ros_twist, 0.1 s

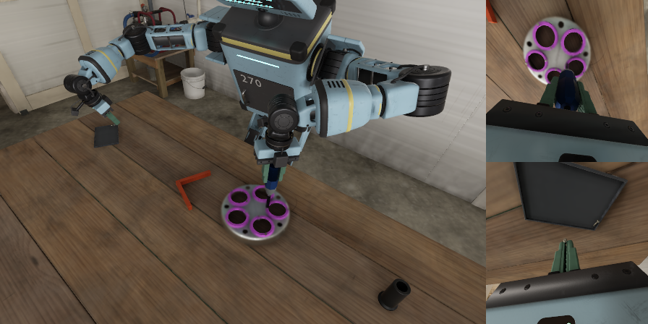R 448 -515 61, -39 13 -91, -19 -98 -6, 2. L 461 248 184, 0 0 -100, -71 71 0, 33. Base. Camera 962 460 713, -63 -39 -67, -56 83 4

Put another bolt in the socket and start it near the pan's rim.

right_twist: {linear: {x: 0.017, y: 0.216, z: 0.028}, angular: {x: 0.44, y: -0.31, z: 0.67}}
right_gripper: {position: 0.000}
left_twist: {linear: {x: 0.000, y: 0.000, z: 0.000}, angular: {x: 0.00, y: 0.00, z: 0.00}}
left_gripper: {position: 0.000}
cmd_vel: {linear: {x: 0.000, y: 0.000}, angular: {z: 0.00}}
